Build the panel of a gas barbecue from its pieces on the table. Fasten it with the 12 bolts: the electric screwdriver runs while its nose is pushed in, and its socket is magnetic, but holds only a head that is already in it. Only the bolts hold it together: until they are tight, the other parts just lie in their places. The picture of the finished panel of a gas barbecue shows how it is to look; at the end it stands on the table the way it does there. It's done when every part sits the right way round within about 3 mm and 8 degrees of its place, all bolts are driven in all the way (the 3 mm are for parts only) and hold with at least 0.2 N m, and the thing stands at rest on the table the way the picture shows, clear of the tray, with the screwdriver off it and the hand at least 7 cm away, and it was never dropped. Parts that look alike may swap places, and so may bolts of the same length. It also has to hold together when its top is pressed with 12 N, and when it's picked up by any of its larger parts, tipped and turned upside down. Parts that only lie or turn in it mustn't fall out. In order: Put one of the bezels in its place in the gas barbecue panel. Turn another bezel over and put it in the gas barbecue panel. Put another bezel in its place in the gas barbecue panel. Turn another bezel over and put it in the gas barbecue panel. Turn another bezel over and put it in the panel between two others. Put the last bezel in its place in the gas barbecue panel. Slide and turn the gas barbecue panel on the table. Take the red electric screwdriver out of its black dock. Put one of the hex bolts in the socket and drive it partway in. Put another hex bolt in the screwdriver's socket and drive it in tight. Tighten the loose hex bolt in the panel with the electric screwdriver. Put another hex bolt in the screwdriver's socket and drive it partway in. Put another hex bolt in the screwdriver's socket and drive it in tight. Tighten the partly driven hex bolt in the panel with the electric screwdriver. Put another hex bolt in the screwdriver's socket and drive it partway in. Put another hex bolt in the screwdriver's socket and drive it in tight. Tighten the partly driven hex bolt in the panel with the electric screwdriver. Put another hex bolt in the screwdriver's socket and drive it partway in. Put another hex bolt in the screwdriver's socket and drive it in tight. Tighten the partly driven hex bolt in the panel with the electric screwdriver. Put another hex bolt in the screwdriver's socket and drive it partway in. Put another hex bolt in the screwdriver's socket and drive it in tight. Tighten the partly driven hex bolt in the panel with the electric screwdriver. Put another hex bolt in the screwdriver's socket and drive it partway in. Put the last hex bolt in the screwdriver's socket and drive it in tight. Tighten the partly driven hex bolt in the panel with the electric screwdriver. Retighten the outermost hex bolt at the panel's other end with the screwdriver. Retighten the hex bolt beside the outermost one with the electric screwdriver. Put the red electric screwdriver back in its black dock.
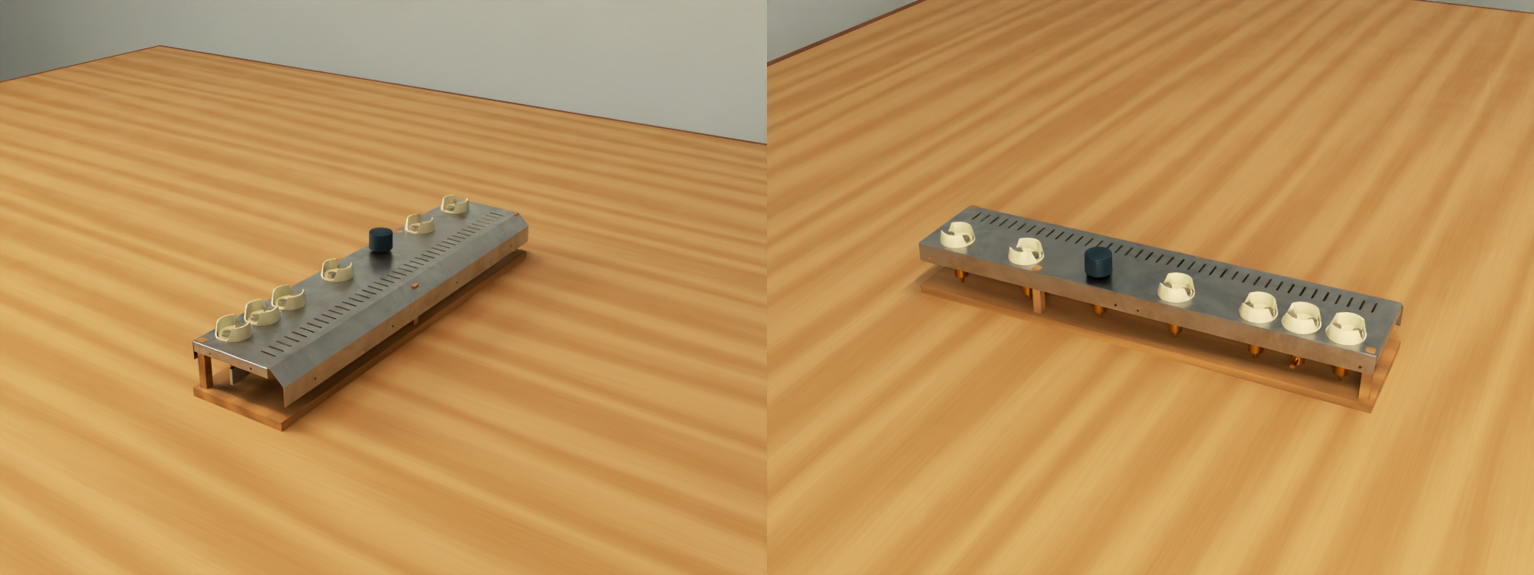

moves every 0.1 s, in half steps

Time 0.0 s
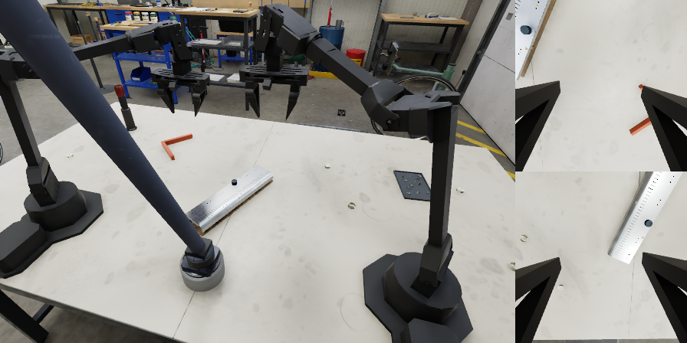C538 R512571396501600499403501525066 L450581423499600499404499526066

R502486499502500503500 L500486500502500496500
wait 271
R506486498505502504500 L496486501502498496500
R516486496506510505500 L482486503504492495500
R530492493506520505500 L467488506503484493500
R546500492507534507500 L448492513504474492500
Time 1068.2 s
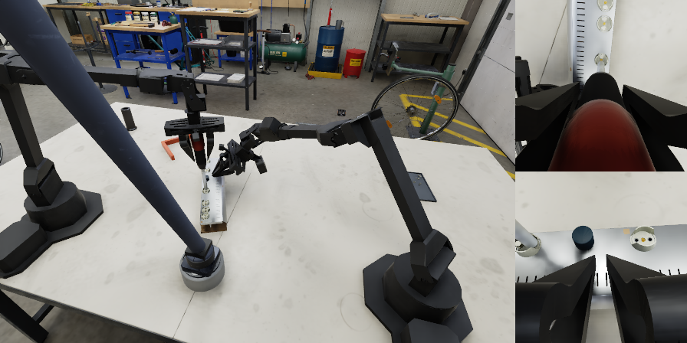C538 R467631417428569490489502599008 L463605399505600495401505490035

hold
hold
hold
hold
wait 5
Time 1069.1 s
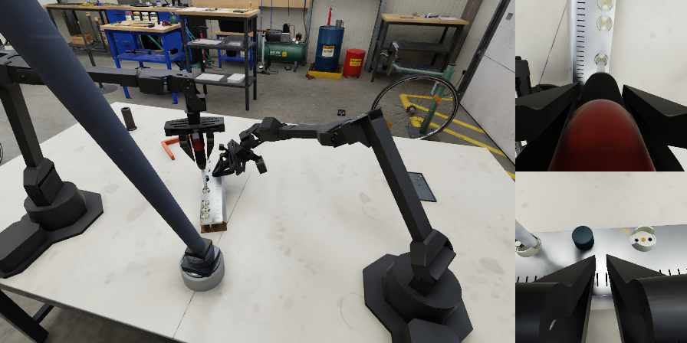C538 R467631417428569490489502599008 L463605399505600495401505490035

hold
hold
hold
hold
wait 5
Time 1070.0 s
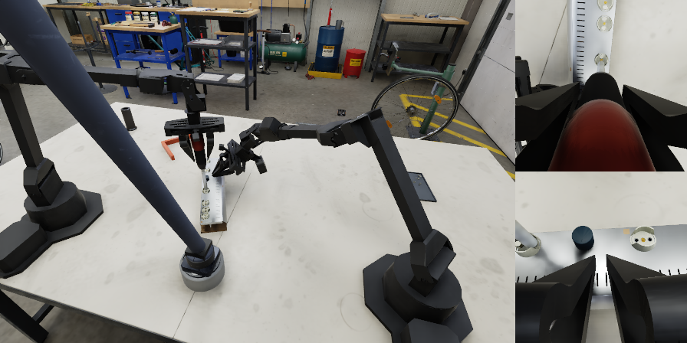C538 R467631417428569490489502599008 L463605399505600495401505490035

hold
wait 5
R498492504
R500500503502500499500 L503492498500500497500
R503510500500500497500 L503500500500500500500
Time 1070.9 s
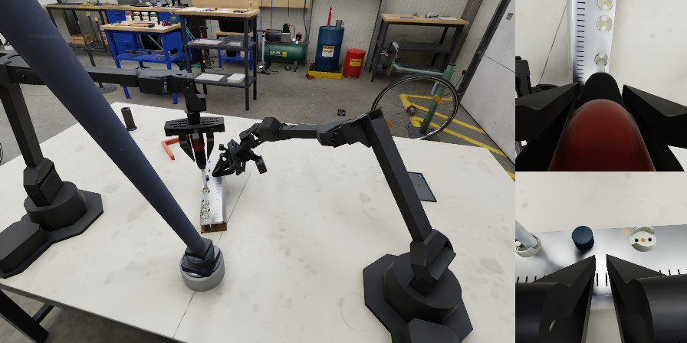C538 R467631418428569490489502599008 L463605399505600495401505490035

R506522498499500496500 L501508502500500503500
R508530497 L500518500499500506500
R506532495500498493500 L498518501
hold
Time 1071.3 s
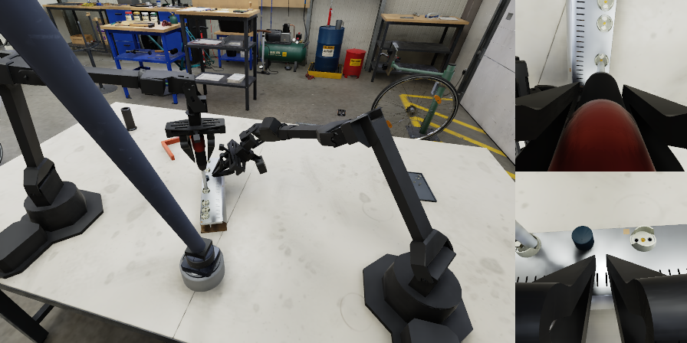C538 R467631418428569490489502599008 L463606399504600495401504490035

hold
hold
hold
L498512501
